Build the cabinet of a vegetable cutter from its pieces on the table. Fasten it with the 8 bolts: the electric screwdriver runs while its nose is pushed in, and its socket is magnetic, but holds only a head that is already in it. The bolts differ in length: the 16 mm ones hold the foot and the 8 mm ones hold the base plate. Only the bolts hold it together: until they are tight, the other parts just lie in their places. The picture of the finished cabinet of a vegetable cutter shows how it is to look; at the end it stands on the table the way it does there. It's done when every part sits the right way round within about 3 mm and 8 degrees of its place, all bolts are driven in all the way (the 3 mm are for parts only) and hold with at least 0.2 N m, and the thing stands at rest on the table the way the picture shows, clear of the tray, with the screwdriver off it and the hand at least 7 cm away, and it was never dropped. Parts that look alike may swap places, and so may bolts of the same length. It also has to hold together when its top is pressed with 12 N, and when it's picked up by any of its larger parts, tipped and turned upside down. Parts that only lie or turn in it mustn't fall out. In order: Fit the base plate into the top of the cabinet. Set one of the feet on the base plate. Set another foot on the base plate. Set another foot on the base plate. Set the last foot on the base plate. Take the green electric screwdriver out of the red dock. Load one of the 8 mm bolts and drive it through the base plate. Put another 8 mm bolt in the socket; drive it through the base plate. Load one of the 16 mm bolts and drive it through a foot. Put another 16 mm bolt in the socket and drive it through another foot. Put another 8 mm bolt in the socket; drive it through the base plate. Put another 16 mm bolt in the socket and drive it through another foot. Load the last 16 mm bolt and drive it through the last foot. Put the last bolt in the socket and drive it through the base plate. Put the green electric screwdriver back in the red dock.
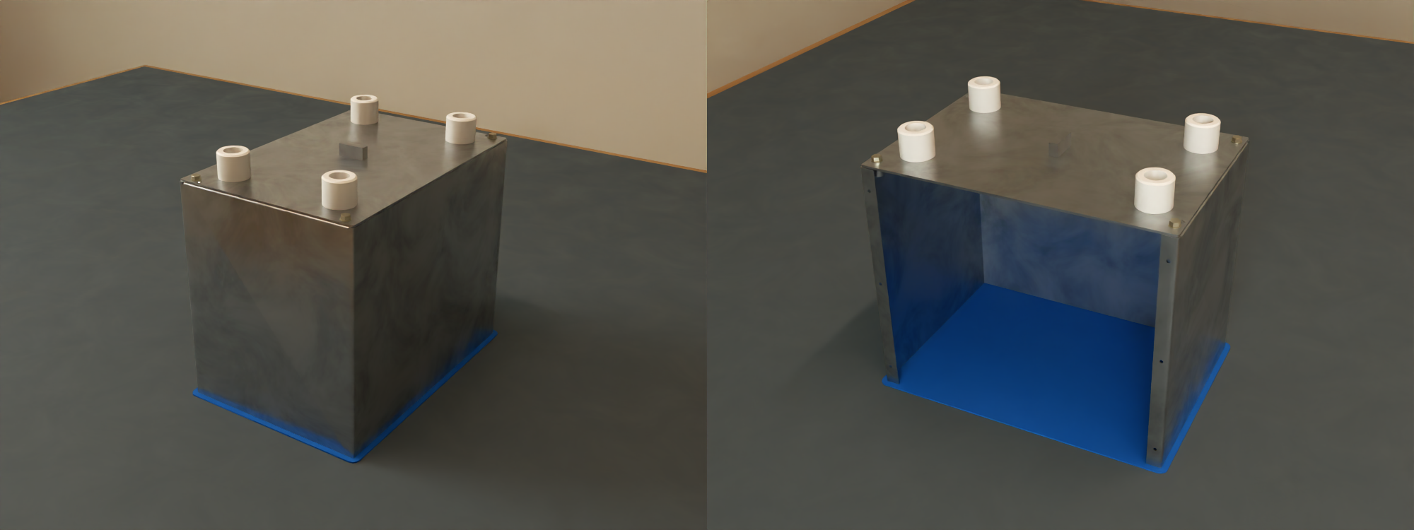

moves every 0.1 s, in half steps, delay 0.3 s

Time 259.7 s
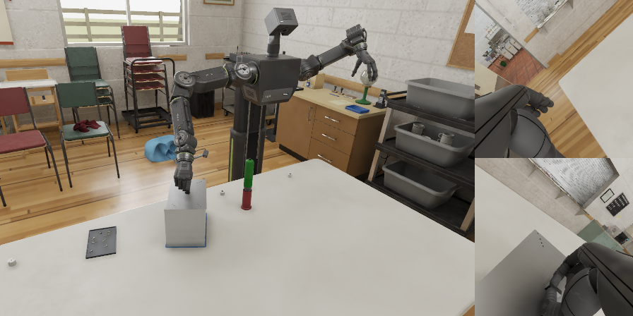C526 R467657491502598479506479402000t515530591i516545592m505538553r492536547l482535543e450581586 L651566611500600500447500585080t513510603i518411604m503410605r489410602l476412586e668540700

hold
hold
hold
hold
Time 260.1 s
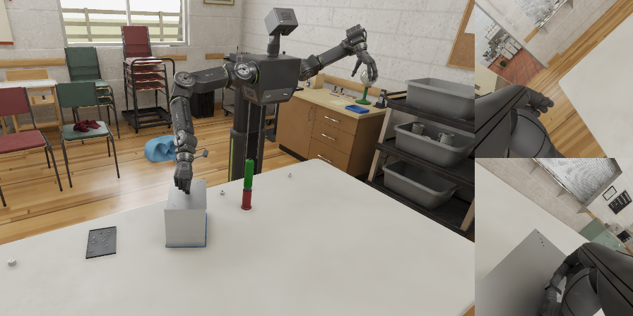C526 R467657491502598481506481402000t515530591i516544592m505538553r492536547l482535543e450581585 L651566611500600500447500585080t513510603i518411604m503410605r489410602l476412586e668540700

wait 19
R500498503500500500500
R500498503501500501500i504484485
hold
R500498503497500500500
R500498503490500499500
R501496504487500499500
R501496504484500499500
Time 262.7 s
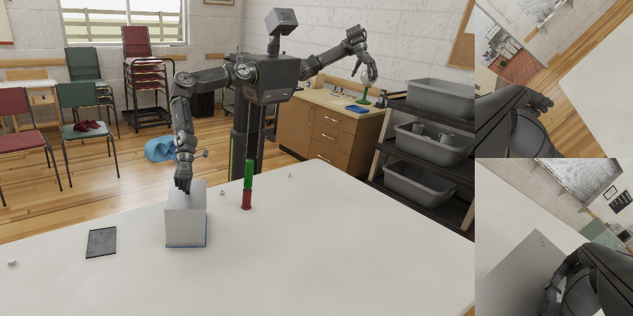C526 R467658491502598482506482402000t515530591i516544591m505538553r492536547l482535543e450581585 L651566611500600500447500585080t513510603i518411604m503410605r489410602l476412586e668540700

hold
Rt502514493
R501496504500500500500
R501496504500500500500
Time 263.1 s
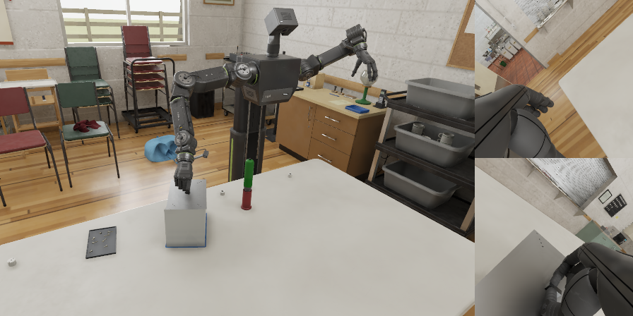C526 R467657491502597477506477403000t515530591i516544592m505538553r492536547l482535543e450580586 L651566611500600500447500585080t513510603i518411604m503410605r489410602l476412586e668540700

Ri504484485
hold
hold
hold
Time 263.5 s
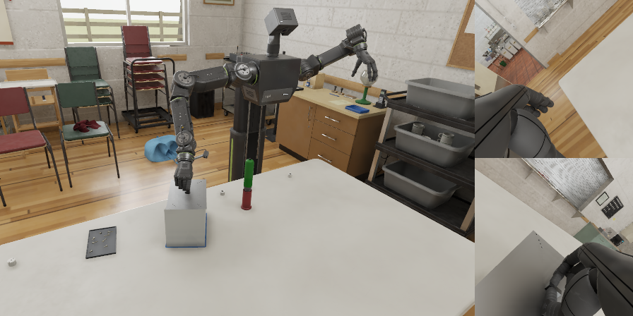C526 R467657491502597476506475403000t515530591i516545592m505538553r492536547l482535543e450580586 L651566611500600500447499585080t513510603i518411604m503410605r489410602l476412586e668540700

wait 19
R500496503500500500500
R500496503503500500500
R499496501507500501500
R499498501513500501500
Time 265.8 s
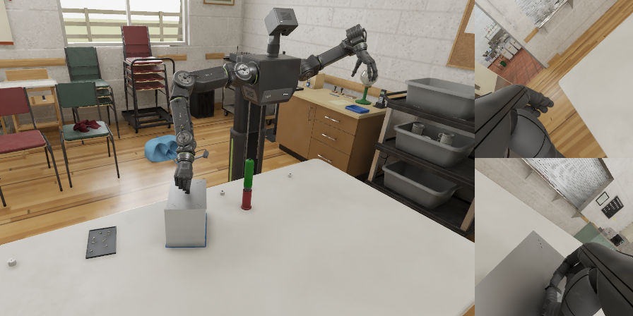C526 R467657491502597475506475403000t515530591i516545592m505538553r492536547l482535543e450580586 L651566611500600500447500585080t513510603i518411604m503410605r489410602l476412586e668540700

R501498501513500501500
hold
R500498503497500500500
R501496504490500499500
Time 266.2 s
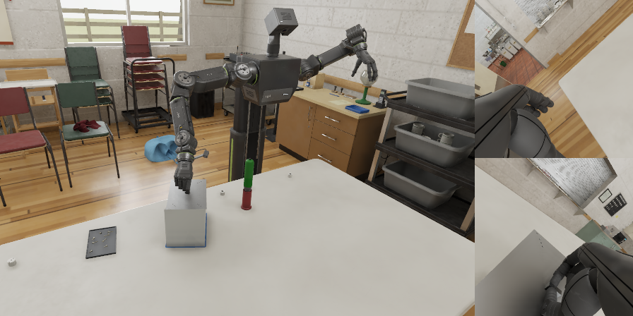C526 R467657491501598479505479402000t515530591i516545592m505538553r492536547l482535543e450580586 L651566611500600500447500585080t513510603i518411604m503410605r489410602l476412586e668540700

R500496506487500499500
R501494504487500499500
hold
R501494504
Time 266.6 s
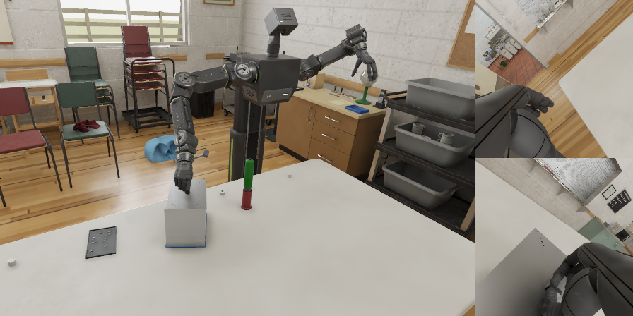C526 R467657491501598482505482402000t515530591i516545591m505538553r492536547l482535543e450581586 L651566611500600500447500585080t513510603i518411604m503410605r489410602l476412586e668540700

R501494504496498499500
hold
hold
hold
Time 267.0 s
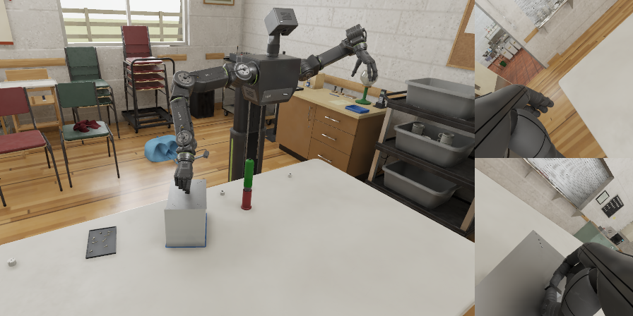C526 R467657491502597476505476403000t515530591i516545591m505538553r492536547l482535543e450580586 L651566611500600500447500585080t513510603i518411604m503410605r489410602l476412586e668540700

hold
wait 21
R501496504500500500500
R503496503503500500500
R501496501507502501500
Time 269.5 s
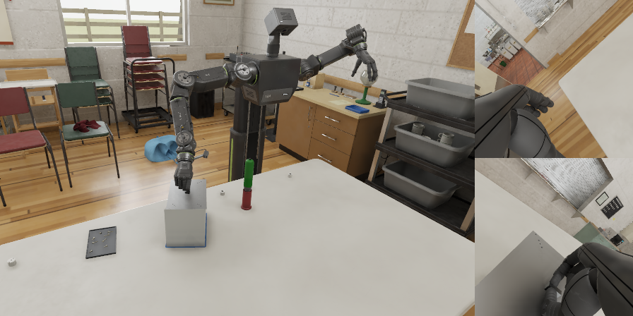C526 R467657491502597475505475403000t515530591i516545592m505538553r492536547l482535543e450580586 L651566611500600500447500585080t513510603i518411604m503410605r489410602l476412586e668540700

R501498501511500503500
R501498501513500501500
hold
R500498503500500500500
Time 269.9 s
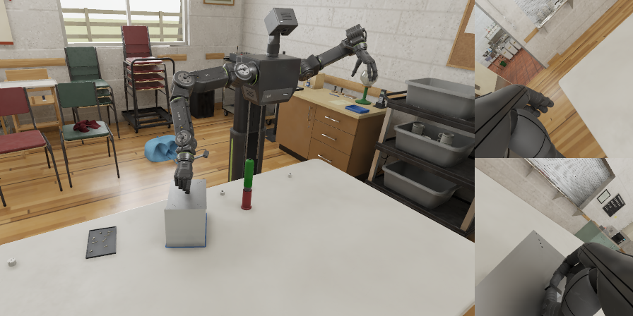C526 R467657491502598478505478403000t515530591i516545591m505538553r492536547l482535543e450580586 L651566611500600500447500585080t513510603i518411604m503410605r489410602l476412586e668540700

R500496503500500500500
hold
R500496503500500500500
hold
